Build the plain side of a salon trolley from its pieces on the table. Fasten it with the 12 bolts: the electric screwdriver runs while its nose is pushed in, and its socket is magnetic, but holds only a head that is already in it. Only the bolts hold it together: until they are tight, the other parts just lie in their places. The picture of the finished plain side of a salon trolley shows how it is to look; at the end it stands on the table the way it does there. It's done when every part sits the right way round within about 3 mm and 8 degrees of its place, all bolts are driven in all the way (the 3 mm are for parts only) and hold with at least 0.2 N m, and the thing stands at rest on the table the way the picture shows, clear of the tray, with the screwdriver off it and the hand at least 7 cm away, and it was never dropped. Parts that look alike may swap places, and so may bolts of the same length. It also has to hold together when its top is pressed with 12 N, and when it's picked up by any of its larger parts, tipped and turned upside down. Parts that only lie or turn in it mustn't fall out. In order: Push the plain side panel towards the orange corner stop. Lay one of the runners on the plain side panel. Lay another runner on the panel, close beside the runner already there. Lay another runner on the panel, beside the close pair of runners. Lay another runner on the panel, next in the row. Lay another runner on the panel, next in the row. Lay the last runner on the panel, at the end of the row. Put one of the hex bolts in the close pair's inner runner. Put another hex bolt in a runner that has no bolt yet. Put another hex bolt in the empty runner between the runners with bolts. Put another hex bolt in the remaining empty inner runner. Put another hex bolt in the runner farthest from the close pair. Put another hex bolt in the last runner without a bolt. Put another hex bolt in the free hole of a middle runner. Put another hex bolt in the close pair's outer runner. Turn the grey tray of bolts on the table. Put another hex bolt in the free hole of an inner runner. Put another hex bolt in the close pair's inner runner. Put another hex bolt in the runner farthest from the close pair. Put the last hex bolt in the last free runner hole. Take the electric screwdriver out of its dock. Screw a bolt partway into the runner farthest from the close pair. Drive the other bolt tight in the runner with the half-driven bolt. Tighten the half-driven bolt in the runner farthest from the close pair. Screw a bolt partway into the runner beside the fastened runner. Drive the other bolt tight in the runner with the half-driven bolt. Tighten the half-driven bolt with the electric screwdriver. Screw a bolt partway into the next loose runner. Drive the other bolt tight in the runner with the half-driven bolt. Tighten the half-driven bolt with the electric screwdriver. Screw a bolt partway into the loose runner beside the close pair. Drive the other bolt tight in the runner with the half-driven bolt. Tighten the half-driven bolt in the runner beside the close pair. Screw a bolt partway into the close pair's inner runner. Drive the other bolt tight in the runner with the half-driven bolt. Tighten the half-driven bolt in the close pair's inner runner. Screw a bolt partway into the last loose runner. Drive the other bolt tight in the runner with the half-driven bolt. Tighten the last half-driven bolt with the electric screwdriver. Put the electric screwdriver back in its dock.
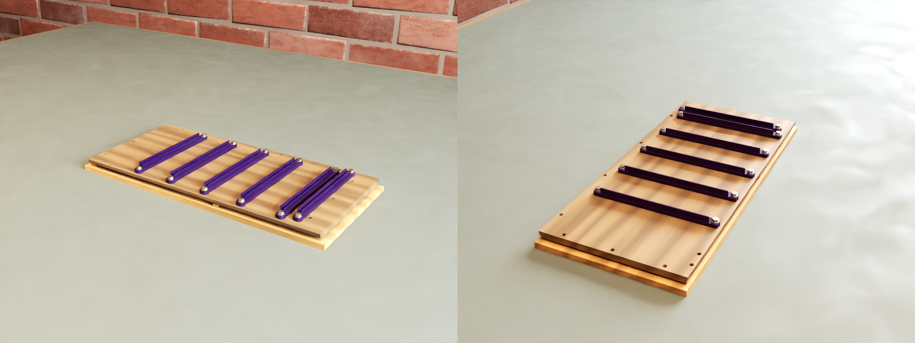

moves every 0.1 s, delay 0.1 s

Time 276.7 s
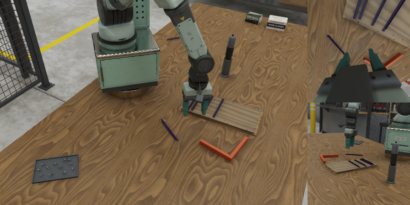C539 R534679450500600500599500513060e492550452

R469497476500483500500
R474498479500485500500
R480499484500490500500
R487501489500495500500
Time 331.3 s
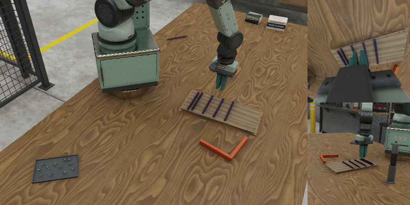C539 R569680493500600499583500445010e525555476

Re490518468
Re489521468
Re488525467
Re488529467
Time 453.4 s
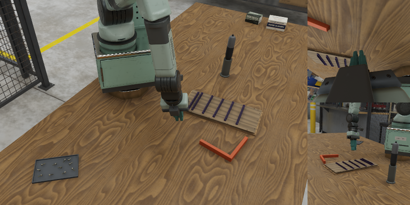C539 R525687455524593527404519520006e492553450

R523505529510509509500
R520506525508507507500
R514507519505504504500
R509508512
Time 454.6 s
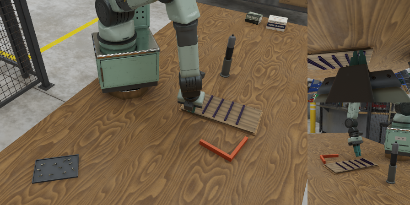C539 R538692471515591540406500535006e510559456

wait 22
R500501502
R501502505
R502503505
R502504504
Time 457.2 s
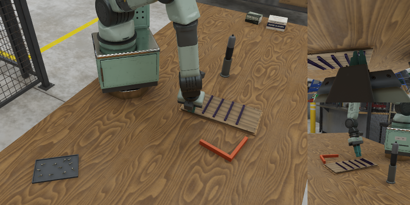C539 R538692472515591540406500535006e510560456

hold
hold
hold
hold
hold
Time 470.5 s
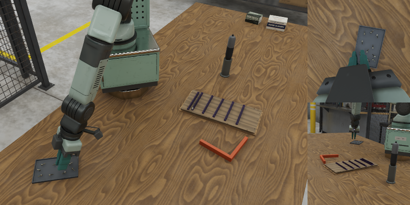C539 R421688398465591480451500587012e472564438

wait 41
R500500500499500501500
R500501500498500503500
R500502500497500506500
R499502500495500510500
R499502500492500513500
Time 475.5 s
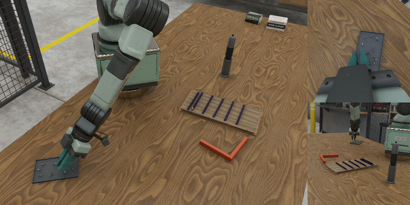C539 R421691398441573466451500587012e500583439

R500510500492500514500
R500511500494499509500
R500511500497499504500
R500508500
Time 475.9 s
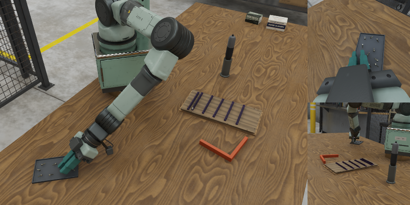C539 R421694398431560460450500587012e512598443

hold
hold
hold
hold
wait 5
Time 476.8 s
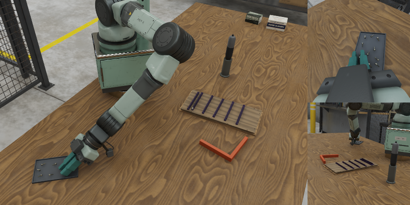C539 R421696398430559459450501587012e512601443

R500501500
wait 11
Re496497498
hold
hold
hold
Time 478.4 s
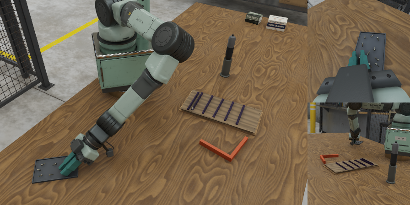C539 R421696398430559459450501587012e512600443

hold
R500500500
hold
R499500500500500500488
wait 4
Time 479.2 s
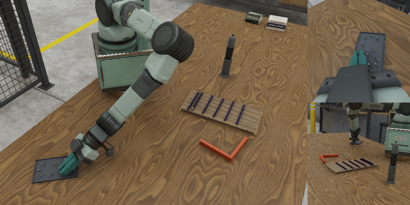C539 R421696398430559459450500587006e512600443

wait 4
Re496496498
hold
hold
hold
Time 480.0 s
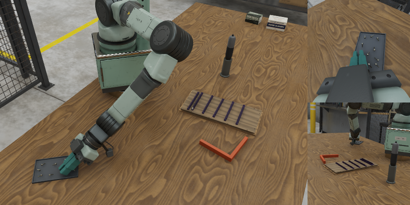C539 R421696398430559459450501587006e510599442

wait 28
R500498500
R501493500
R506488502502500499500
R518486508505499497500
R530486514509498494500
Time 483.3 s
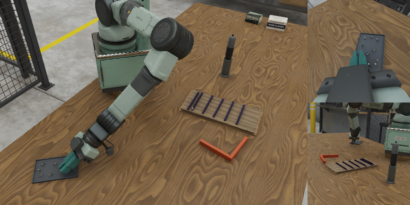C539 R422693399431560460450500587006e511596443

R540489519512498492500
R547492521513497491500
R549494523514497490500
R550495523514497490500
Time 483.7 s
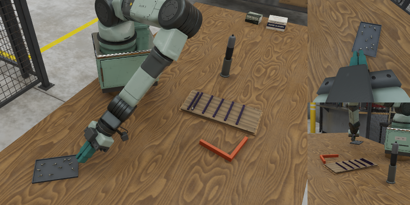C539 R438688406439572467446492584006e517582450

R551496523513496490500
R551497524513496490500
R550498524512496490500
R550499523512496490500
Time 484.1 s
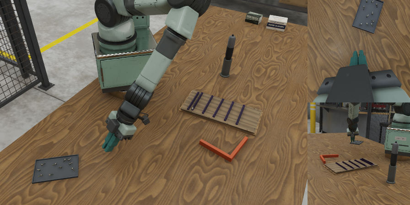C539 R460686416452585480440485578006e524571461

R550499523512496490500
R551499523511495489500
R551500523511495489500
R552500523511495489500
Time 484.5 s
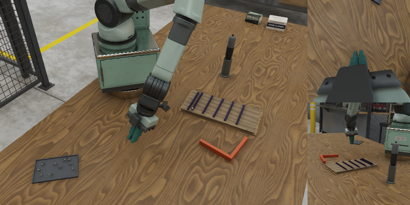C539 R481686426467594492432482571006e526563469

R552500523511496489500
R550501523510496489500
R551501523510495489500
R550501523510495489500
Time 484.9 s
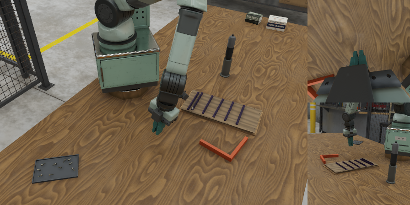C539 R506686437484599507424483562006e525557473

R550502523510496488500
R550502523509496488500
R550503523509495488500
R551504523509495488500
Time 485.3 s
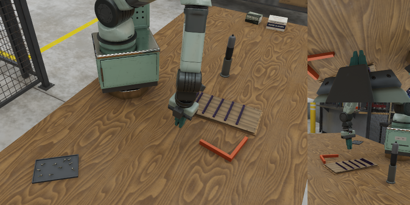C539 R525686446498598518418488556006e524556473

R551505524509496487500
R549505523508496488500
R543506520507496490500
R534508515505498492500
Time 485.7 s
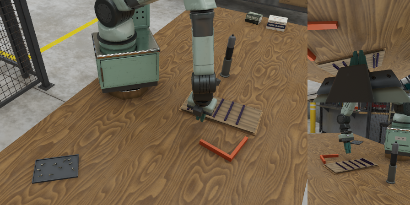C539 R547688455513594531413496549006e524559470

R521508509
R511506505
R504503502
R501501500
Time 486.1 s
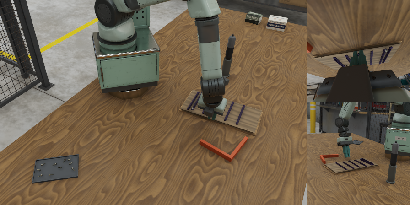C539 R557691460519592535412500547006e526564469

hold
R500500500
Re490499489
hold
hold
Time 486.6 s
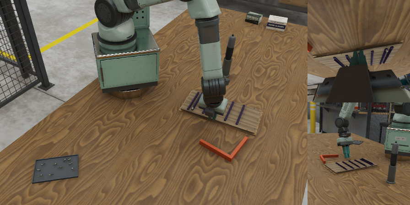C539 R557691460519592535412500547006e524564466

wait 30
R500500501
R501501502
R502502504
R503502506
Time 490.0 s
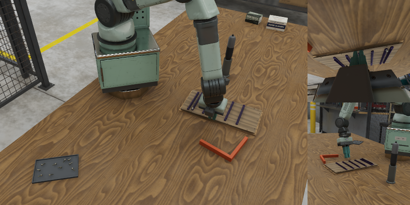C539 R558692461519592535412500547006e524564466

R503503506
R502504504
R500503502
hold
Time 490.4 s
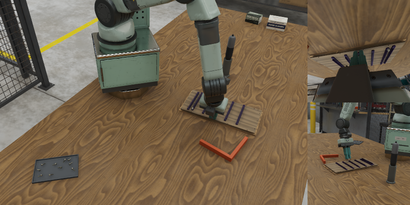C539 R559693463519592535412500547006e525564466

hold
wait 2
Re496500495
hold
hold
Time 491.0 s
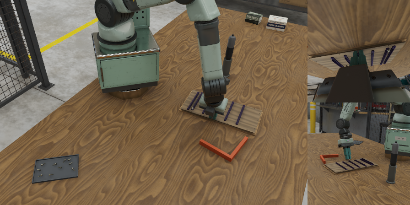C539 R559693463519592535412500547006e524565465

hold
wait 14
R500501500
R500502500
R500503500
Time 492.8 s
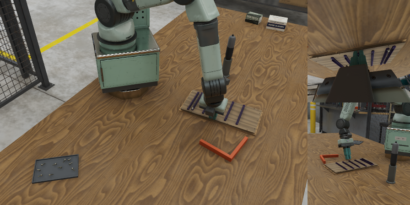C539 R559693463519592535412500547006e524565465

hold
R501502500
R501502499
R501503500
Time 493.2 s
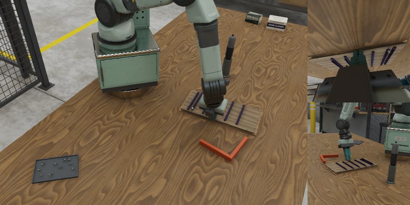C539 R559694463519592535412500547006e524566465

R500502500
R500501500
hold
hold
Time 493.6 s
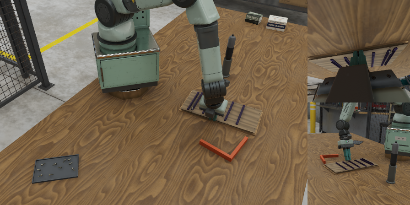C539 R559695463519592535412500547006e524566464

hold
R500501499
hold
hold
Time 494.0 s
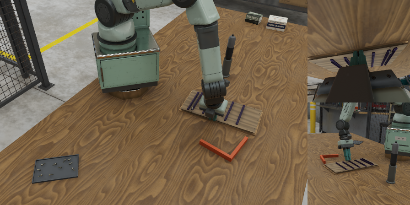C539 R559695463519592535412500547006e524566464

hold
hold
Re493500492
hold
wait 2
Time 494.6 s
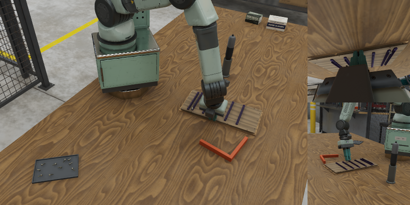C539 R559695463519592535412500547006e522566462

R500500500
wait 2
R500499501500500500515
R500499501500500500506
hold
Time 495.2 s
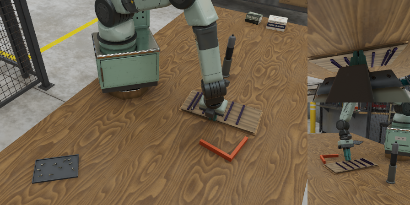C539 R559695463519592535412500547006e522566462

R500500500
hold
hold
hold
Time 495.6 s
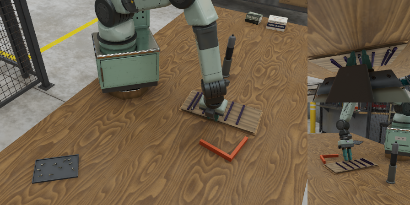C539 R559695463519592535412500547021e522566462

hold
hold
hold
hold
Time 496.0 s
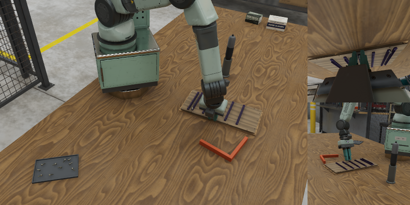C539 R559695463519592535412500547012e522566462

hold
hold
Re495500494
hold
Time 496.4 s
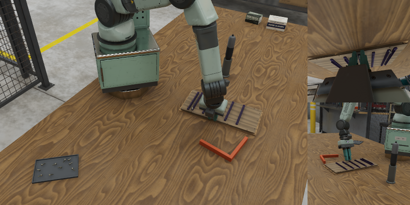C539 R559695463519592535412500547012e522566462

hold
hold
hold
hold
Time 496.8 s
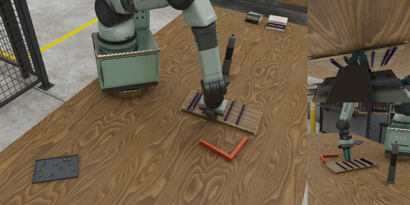C539 R559695463519592535412500547012e521566461

hold
hold
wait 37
R500498500
R500493500
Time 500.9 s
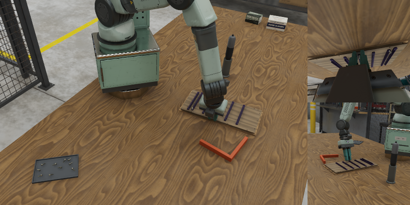C539 R559695463519592535412500547012e521566461

R495488497499498500500
R483486492499495498500
R470487486498491497500
R461490480498488495500
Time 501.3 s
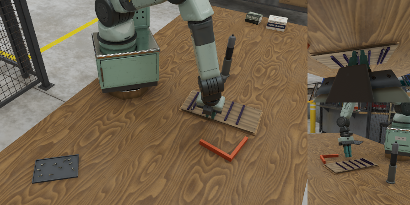C539 R554690460519592534410503543012e518562461

R456492478498486495500
R452495477497485495500
R453496478497485495500
R452496476496486495500
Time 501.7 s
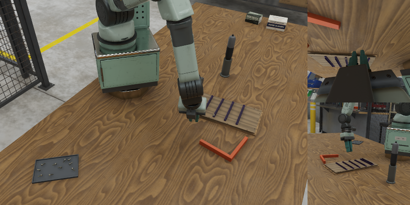C539 R532687450519592534403512520012e500557451

R453497477495487495500
R452497477493487495500
R452498476492487495500
R453498477491487495500
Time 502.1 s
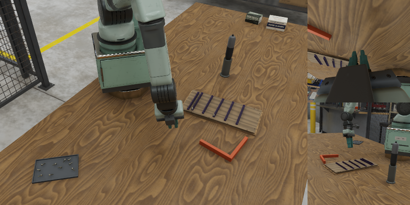C539 R514685441520593530402520501012e487554447

R452499477490487495500
R452499477490488495500
R452499477489488496500
R453499477488488496500
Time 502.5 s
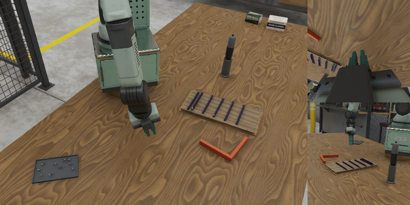C539 R493685431522595520406526480012e468552444

R453500477488488497500
R451500476488487497500
R451501476487487497500
R453501477486488498500
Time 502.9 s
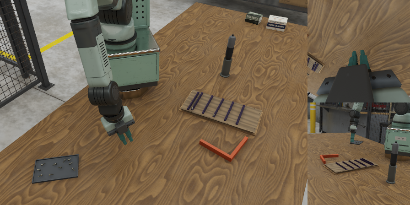C539 R472685422525597507413525457012e448552445

R454501478486488498500
R454501477486488498500
R453502477486489499500
R454503478485489500500
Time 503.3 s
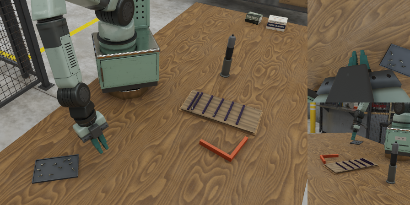C539 R449685411528595489425515436012e421557452

R458504480486490500500
R461505481487492500500
R470505485490494500500
R479506490494497500500
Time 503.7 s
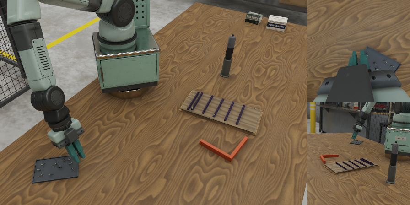C539 R434687404530593477433503426012e407562458

R489505495497500499500
hold
R499501499
hold
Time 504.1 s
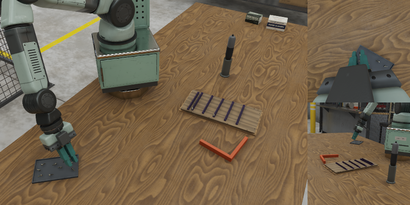C539 R430689402531591473434500425012e401567461

hold
Re497501502
hold
hold
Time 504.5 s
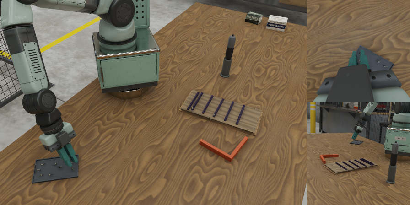C539 R430689402531591473434500425012e400568462

hold
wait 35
R500500500499500499500
R500501500497499497500
R500502500494499493500
